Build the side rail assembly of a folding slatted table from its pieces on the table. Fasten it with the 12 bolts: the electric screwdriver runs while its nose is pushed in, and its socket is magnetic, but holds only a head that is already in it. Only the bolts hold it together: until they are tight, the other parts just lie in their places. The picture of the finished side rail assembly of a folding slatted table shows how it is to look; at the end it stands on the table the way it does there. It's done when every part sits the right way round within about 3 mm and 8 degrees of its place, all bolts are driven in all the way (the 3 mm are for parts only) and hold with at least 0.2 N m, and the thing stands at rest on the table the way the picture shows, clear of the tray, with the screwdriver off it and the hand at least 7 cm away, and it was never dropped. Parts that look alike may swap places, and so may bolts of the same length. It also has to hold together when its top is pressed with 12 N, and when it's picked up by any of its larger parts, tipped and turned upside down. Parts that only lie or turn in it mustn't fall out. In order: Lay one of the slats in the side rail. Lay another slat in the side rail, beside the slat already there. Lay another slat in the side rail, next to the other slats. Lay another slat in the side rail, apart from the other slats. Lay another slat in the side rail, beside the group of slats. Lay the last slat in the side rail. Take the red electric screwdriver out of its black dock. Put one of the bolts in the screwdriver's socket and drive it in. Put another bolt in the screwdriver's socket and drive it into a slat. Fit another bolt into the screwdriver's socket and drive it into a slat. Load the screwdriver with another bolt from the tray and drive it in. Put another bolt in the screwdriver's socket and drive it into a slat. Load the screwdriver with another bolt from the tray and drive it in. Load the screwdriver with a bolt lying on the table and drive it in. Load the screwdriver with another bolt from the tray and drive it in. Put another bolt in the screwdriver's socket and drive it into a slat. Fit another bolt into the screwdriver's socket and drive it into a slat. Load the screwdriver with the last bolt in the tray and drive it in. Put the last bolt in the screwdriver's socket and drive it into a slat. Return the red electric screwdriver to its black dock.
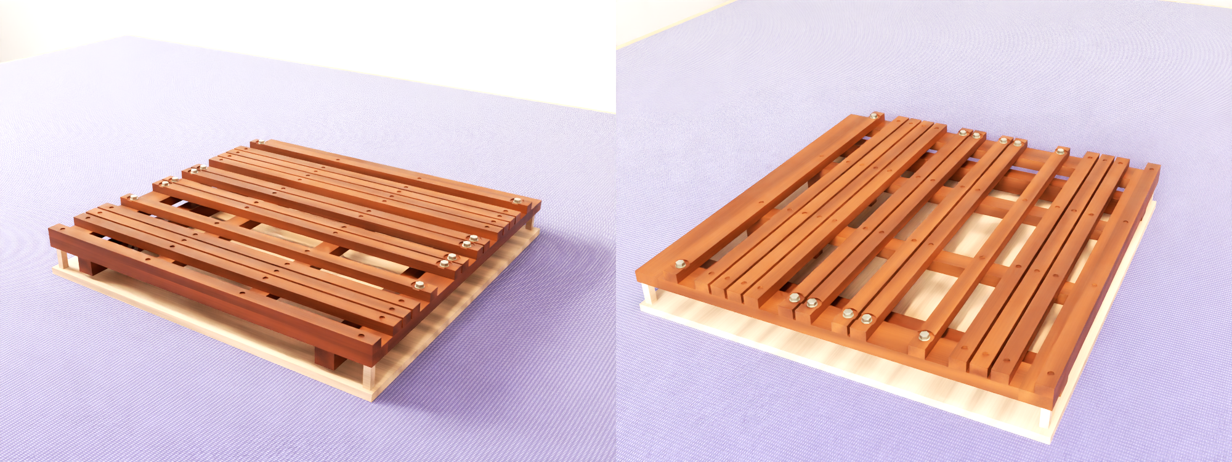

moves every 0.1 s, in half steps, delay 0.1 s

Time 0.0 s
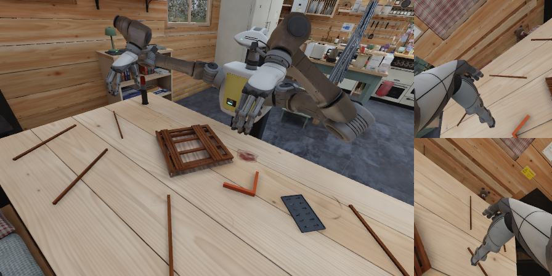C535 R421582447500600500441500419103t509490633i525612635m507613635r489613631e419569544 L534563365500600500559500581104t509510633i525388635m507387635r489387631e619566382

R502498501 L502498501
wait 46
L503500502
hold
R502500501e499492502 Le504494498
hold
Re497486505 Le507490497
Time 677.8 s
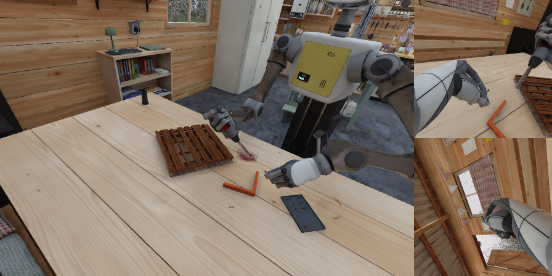C535 R525567390525415454418507443000t525581621i525586603m506546578r488538572e579617500 L561614361446571545571510570000t519455622i520444623m507451568r489454561e695589362

R515510498e505498496 L493506489511486513500t502496498
R515510498 L496506488510486511500t502496498
R512508500e497498498 L495504485510488511500t502496498
R510506499 L496500484508490510500t502496499
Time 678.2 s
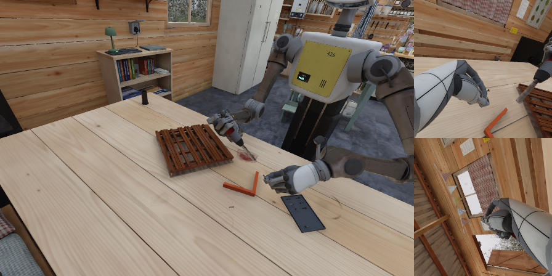C535 R527569388525415454418507443000t525581621i525586603m506546578r488538572e580618500 L559615359437563544564510577000t519455622i520444623m507451568r489454561e695596367

R507504500e492496498 L497496486505492508500t502496499
R507500500 L498492492t502496499
R505498503e491496499 L499492495501498503500t502496498
R505498503 L499492497501498503500t502496498
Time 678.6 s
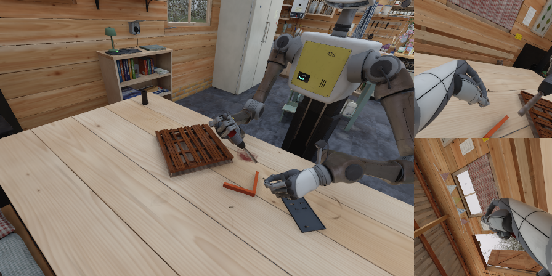C535 R529571388525415454418507443000t525581621i525586603m506546578r488538572e579618500 L558615355431558543559510580000t519455622i520443623m507451568r489454561e695599370

L501494498t502496499
Re489496498 L500496500t502496499
L500496500t502496499
R501498503 Lt502496498
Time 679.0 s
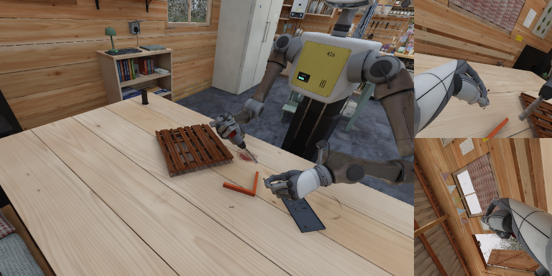C535 R530571388525415454418507443000t525581621i525586603m506546578r488538572e578617501 L558614354430557543558510581000t519455622i520443623m507451568r489454561e695600370

L501496503t502496498
Lt502496498
Lt502496499i500504498
Lt502496499
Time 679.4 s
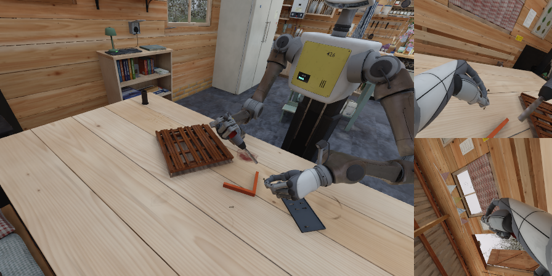C535 R530571388525415454418507443000t525581621i525586603m506546578r488538572e578617501 L558614354430557543558510581000t519455622i520444623m507451568r489454561e695600370

Lt502496499
Lt503496498
Lt503496498i501505497
Lt503496498
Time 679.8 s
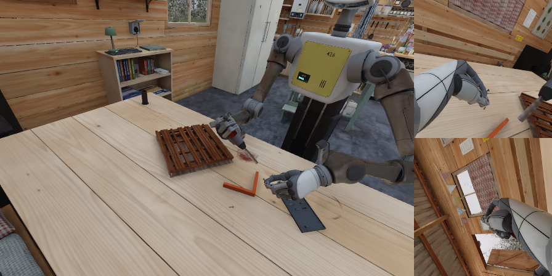C535 R530571388525415454418507443000t525581621i525586603m506546578r488538572e578617501 L558614354430557543558510581000t519455623i520443623m507451568r489454561e695600370

Lt503496498
Lt503496499i501504498
Lt503496499
Lt503496499
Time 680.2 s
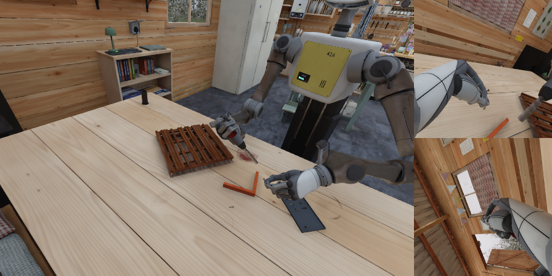C535 R530571388525415454418507443000t525581621i525586603m506546578r488538572e578617501 L558614354430557543558510581000t519455622i520443623m507451568r489454561e695600370

Lt503496498i501505497
Lt502497498
Lt502497498
Lt502496499
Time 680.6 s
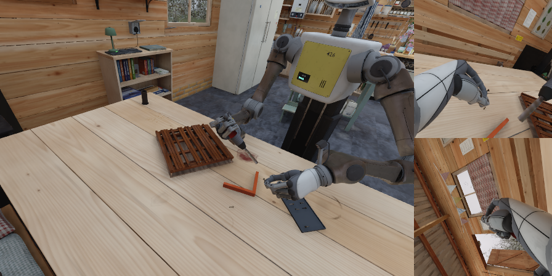C535 R530571388525415454418507443000t525581621i525586603m506546578r488538572e578617501 L558614354430557543558510581000t519455622i520444623m507451568r489454561e695600370

Lt502496499
Lt502496499
Lt502496499
Lt502496499
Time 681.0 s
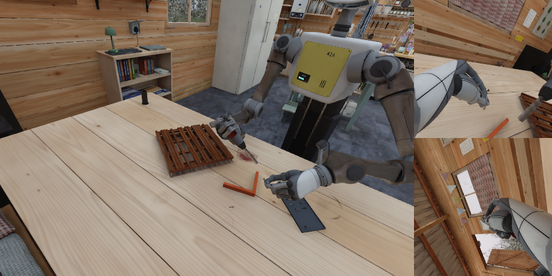C535 R530571388525415454418507443000t525581621i525586603m506546578r488538572e578617501 L558614354430557543558510581000t519455622i520443623m507451568r489454561e695600370

Lt502496498
L501498505t502496498
L503500511t502496498
L504502521t502496499i500504498
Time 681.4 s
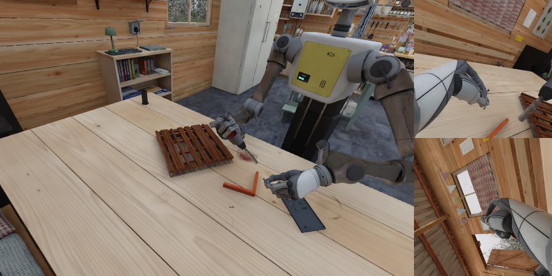C535 R530571388525415454418507443000t525581621i525586603m506546578r488538572e578617501 L558614354430557543558510581000t519455622i520443623m507451568r489454561e695600370

L505506531t502496499
L505508538t503496499
L505508543t503496498
L506508545t503496498i501505497e504520521
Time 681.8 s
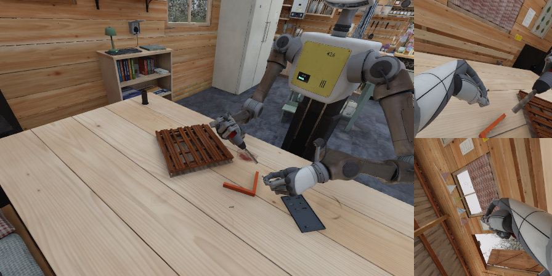C535 R530571388525415454418507443000t525581621i525586603m506546578r488538572e578617501 L559616361430557543558510581000t519455623i520443623m507451568r489454561e696605375

L506508548t503496498
L505508547499502502500t503496498
L504508544t503496499i501504498
L503506541t503496499
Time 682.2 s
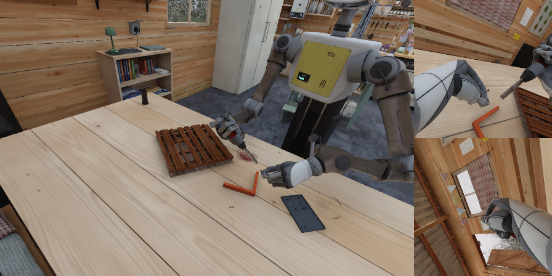C535 R530571388525415454418507443000t525581621i525586603m506546578r488538572e578617501 L560618370430557543558511581000t519455622i520443623m507451568r489454561e696610381

L503504534t503496498
L503504525t503497498i501505497
L502500515502502501500t502497498
Lt502496498
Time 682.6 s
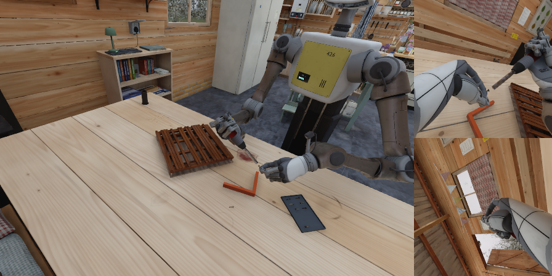C535 R530571388525415454418507443000t525581621i525586603m506546578r488538572e578617501 L560619376430557543559511580000t519455622i520444623m507451568r489454561e697613384

Lt502496499
Lt502496499
Lt502496499
Lt502496499i500504498
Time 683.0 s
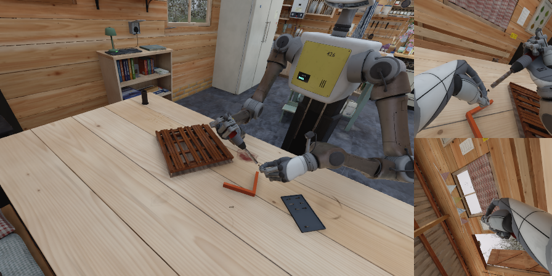C535 R530571388525415454418507443000t525581621i525586603m506546578r488538572e578617501 L560619376430556544559510580000t519455622i520444623m507451568r489454561e697612384

Lt502496499
Lt503496498
Lt503496498
Lt503496498
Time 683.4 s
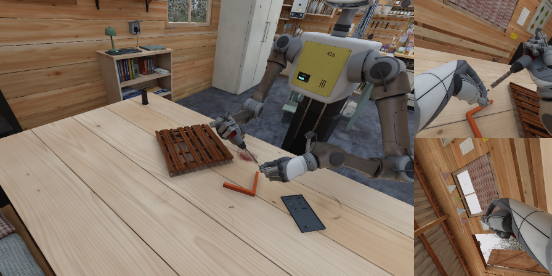C535 R530571388525415454418507443000t525581621i525586603m506546578r488538572e578617501 L560619376430556544559510580000t519455622i520443623m507451568r489454561e697612384

Lt503496498
Lt503496498
Lt503496498
Lt503496498
Lt503496498
Lt503496499
Lt503496499
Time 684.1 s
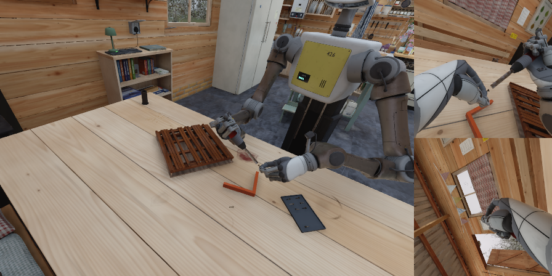C535 R530571388525415454418507443000t525581621i525586603m506546578r488538572e578617501 L560619376430556544559510580000t519455622i520443623m507451568r489454561e697612384

Lt503496498
Lt502496498
Lt502496498
Lt502496498
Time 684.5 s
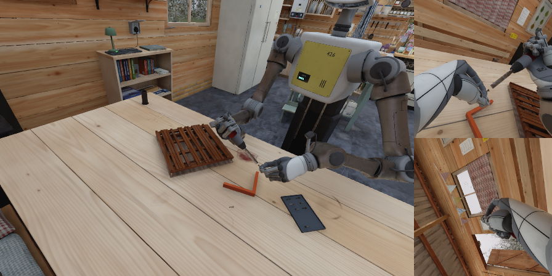C535 R530571388525415454418507443000t525581621i525586603m506546578r488538572e578617501 L560619376430556544559510580000t519455622i520443623m507451568r489454561e697612384

Lt502496498
L500496504t502494497i501507496
L497494505t503493497
L494492506t503492497i502508496r500499500
L495492504t503492497
L495492504t503492497
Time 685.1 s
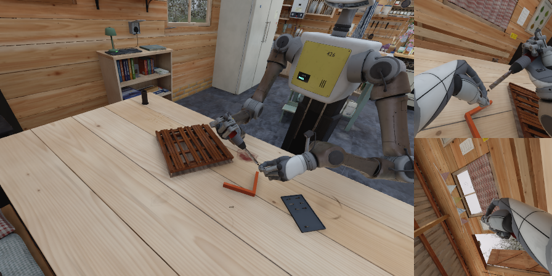C535 R530571388525415454418507443000t525581621i525586603m506546578r488538572e578617501 L559618377430556544559510580000t519455622i521444623m507451568r489453561e696612384

Lt503492497
L498494503t503492496
L498494503t503492496
Lt503492496
